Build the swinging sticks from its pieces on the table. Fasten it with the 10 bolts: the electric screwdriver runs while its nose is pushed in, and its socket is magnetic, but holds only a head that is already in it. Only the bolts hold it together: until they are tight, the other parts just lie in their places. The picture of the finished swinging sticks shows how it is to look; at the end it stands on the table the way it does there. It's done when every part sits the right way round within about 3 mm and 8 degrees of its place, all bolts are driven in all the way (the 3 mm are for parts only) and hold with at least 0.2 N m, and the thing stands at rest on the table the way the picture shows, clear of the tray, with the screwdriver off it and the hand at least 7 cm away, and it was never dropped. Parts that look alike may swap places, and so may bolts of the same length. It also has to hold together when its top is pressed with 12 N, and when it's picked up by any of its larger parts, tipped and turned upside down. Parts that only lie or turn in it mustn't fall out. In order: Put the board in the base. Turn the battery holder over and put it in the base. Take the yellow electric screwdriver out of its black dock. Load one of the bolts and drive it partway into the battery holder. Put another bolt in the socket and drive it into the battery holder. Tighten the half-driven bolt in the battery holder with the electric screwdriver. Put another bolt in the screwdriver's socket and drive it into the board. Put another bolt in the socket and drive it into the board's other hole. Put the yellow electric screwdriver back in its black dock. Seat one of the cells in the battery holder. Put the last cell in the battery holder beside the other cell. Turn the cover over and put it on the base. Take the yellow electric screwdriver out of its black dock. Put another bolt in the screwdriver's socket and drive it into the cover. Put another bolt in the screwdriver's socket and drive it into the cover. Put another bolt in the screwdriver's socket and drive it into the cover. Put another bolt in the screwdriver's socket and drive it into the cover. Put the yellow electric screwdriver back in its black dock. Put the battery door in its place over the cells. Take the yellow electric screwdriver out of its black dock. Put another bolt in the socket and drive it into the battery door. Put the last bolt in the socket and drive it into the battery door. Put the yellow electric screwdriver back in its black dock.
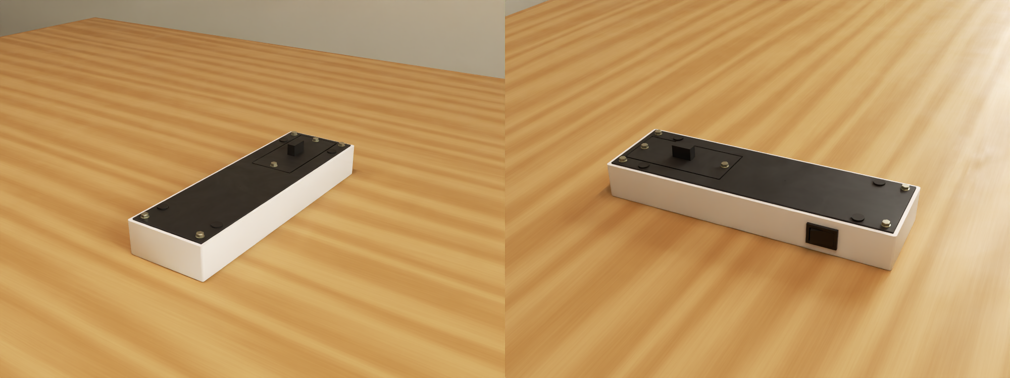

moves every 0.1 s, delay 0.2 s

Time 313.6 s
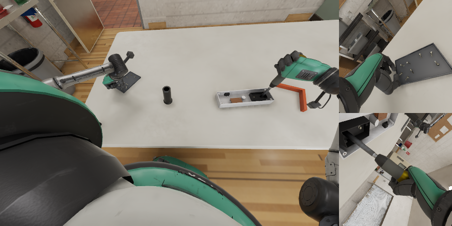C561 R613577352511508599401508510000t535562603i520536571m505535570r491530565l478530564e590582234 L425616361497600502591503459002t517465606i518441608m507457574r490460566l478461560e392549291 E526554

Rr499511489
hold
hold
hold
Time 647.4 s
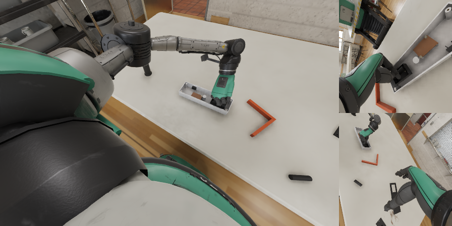C560 R632543249499600500490500599096t515488623i521602625m504606625r487606621l472604602e606552174 L547613330535594495553485583000t508443618i520466618m506452566r489458556l478458551e469544336 E535554

hold
hold
hold
hold
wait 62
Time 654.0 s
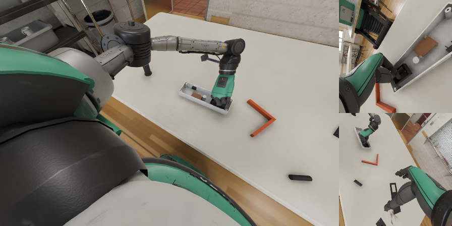C560 R632543249499600500490500599096t515488623i521602625m504606625r487606621l472604602e606552174 L547613330534594495553485583000t508443618i520466618m506452566r489458556l478458551e469544336 E535554

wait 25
Li503515490
hold
Lt507514507i497483507m500502499
Lm500504501r500501504l501502503
Lm500504504r501502506l501502505
Lt511476486i505523484m500503502r500501503l501501503
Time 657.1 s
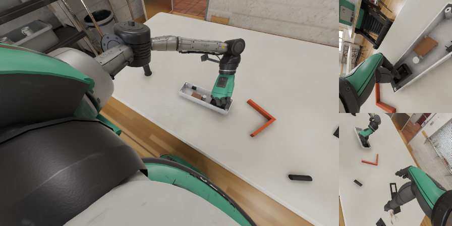C560 R632543249499600500490500599096t515488623i521602625m504606625r487606621l472604602e606552174 L547613330534594494553485583000t508444618i519463620m506452566r489458556l478458551e469544336 E535554

Lm501501498r500499499l500499499
Li504521486m501500497r500499497l500500498
Lt510479488i503515490m500500498l500499498
Lm500500498r500499497l500499498
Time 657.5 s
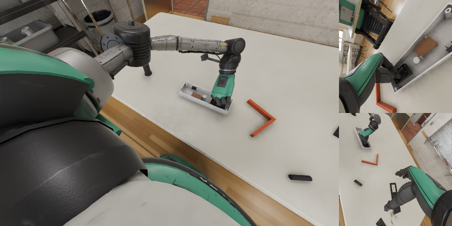C560 R635542246499600500490500600096t515488623i521602625m504606625r487606621l472604602e609551171 L551612327535594494554485583000t508445619i520466618m506455567r490459560l479459555e473543333 E535554

Lt507513506i497483507m500501499r500499499l500499499
Lm500503502r500501503l501501502
Lm500503504r500502506l501502505
Lt511477487i505522485m500502500r500500502l500501502
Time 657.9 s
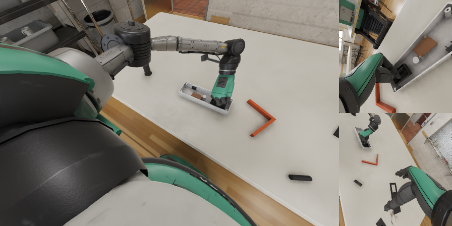C560 R632543249499600500490500599096t515488623i521602625m504606625r487606621l472604602e606552174 L547613331534594495553485583000t508444618i520466619m506453566r490458557l478458552e469544336 E535554

Lm500500498r500499498l500499498
Li504519487m500500497r500500497l500500498
Li503515490m500500498r500499497l500499498
Li503514490m500500498r500499497l500499498
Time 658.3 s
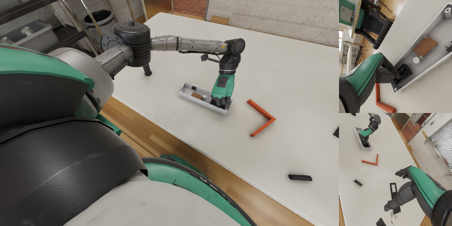C560 R635542246499600500490500600096t515488623i521602625m504606625r487606621l472605602e609551171 L551612327534594494554485583000t508445618i520467618m506455567r490458560l478459554e473543333 E535554

Lt507513506i497483507m500501498r500499498
Lm500503501r500501503l501501502
Lt510479488i504518487m500503503r500502505l501502504
L500500501t511477487m501502500r500500502l500501502
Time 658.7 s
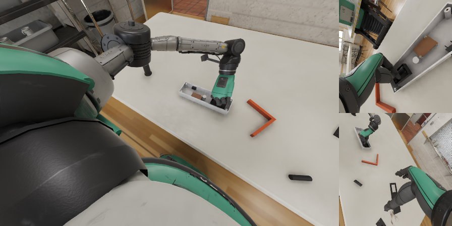C560 R632543249499600500490500599096t515488623i521602625m504606625r487606621l472604602e606552174 L547613330534594495553485583000t508445618i519464619m506453566r490458557l478458552e469544336 E535554

L500500501m501500498r500499498l500499499
L500497500i503514490r500500497l500499498
L500495500m500500498r500499497l500499498
L500493500t510479489l500499498
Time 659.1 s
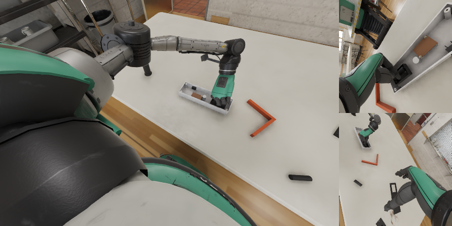C560 R632543249499600500490500599096t515488623i521602625m504606625r487606621l472604602e606552174 L547613330534594495553485583000t508444618i520467617m506454567r490458560l479459554e469544336 E535554

L500491500t510480489i503514490
L500488500m500500499r499499499
L500487500t510484492i502510493m500501499r499500500
L500489500t508497500i499498501m500503503r500502504l501502503
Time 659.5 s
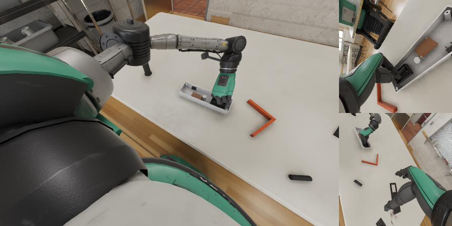C560 R632543249499600500490500599096t515488623i521602625m504606625r487606621l472604602e606552174 L547611331535594495553485583000t508444618i520467618m506453566r490457557l478458552e469543336 E535554

L500493500t506515505i497480507m500504506r500504506l501502506
L500495499t504524506i497473507m500502505r500501505l501502507
Lt505524505i497478505r500500503
Li497481504m500500503r500500502l500501502
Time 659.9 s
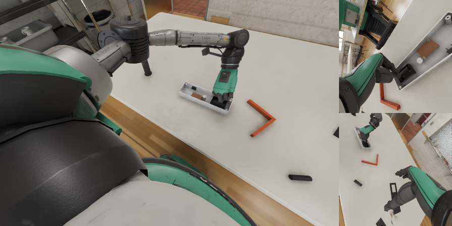C560 R632543249499600500490500599096t515488623i521602625m504606625r487606621l472604602e606552174 L547607331535594495553485583000t510446620i520462620m506455568r490460560l479460554e468541337 E535554

Li497491501m500501503r500500502l500500501
Li498496500r500500502l500500501
Lr500500502
hold
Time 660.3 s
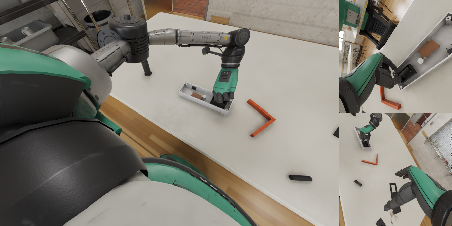C560 R632543249499600500490500599096t515488623i521602625m504606625r487606621l472604602e606552174 L547606330535594495553485583008t515470625i517437626m506456574r490460564l479461559e468541337 E535554

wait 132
Lt500499499i499500500
Lt502492494i500503501
Lt505483478i501510501
Lt506484465i501512500l499500500
Lt504494464i501511498
